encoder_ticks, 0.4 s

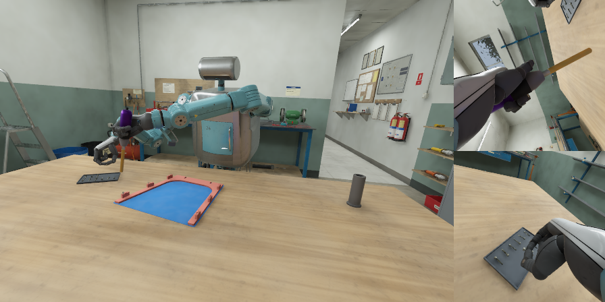R joints 38 32 -11 105 23 -80 57, 615 -310 47, 20 32 -93, 84 -54 0, 0, tips 18 40 106, 19 52 107, 7 45 63. L joints 112 8 -115 60 133 6 -90, 779 -48 231, 92 -12 -37, 5 98 -20, 0, tips 66 -95 79, 21 -30 75, 5 -28 62. Torso joints 192. Base. Camera 1193 523 353, -89 -39 -24, -41 91 4
2476,2417,1919,3242,2306,1134,2697,0,18,40,106,19,52,107,7,45,63,3324,2144,741,2730,3563,2116,1020,0,66,-95,79,21,-30,75,5,-28,62,192,0,0,2048

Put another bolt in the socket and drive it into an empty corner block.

2397,2412,2032,3330,2443,1184,2709,0,19,44,103,20,48,105,7,44,63,3485,2122,640,2853,3640,2130,1069,0,65,-95,80,21,-30,68,6,-32,57,192,0,0,2048
